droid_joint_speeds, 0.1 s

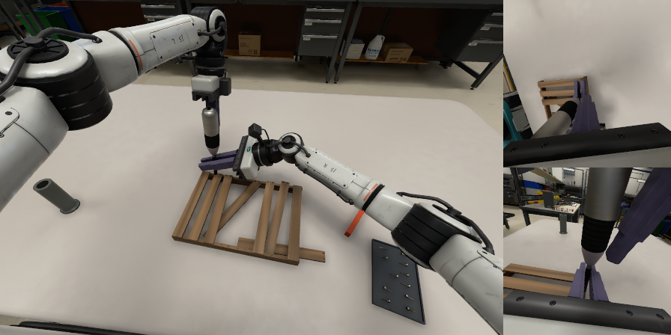R joints 56 6 -68 59 -66 43 -70, 538 190 70, 4 92 -38, 100 -5 -1, 10. L joints 96 8 -101 33 -74 103 112, 574 160 141, -26 2 -97, 96 -6 -26, 0. Torso joints 301. Base. Head 6 48. Camera 149 9 508, 66 7 -74, 11 -99 0

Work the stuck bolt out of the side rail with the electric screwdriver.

[0.00, 0.00, 0.00, 0.00, 0.00, 0.00, 0.00, 0.99, 0.00, 0.00, 0.00, 0.00, 0.00, 0.00, 0.00, 1.00, 0.000, 0.000, 0.000, 0.00, 0.00, 0.00]
